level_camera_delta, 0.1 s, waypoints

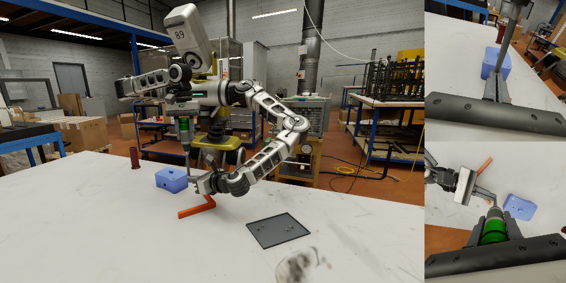R -102 171 673, 0 100 -2, -100 0 6, 35. L -93 334 664, -74 21 63, 65 -1 76, 2. Base. Camera 406, -1 28 96, 100 5 0

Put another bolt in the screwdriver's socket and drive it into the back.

R500500500500501500490 L501499499500500500498 B500500500
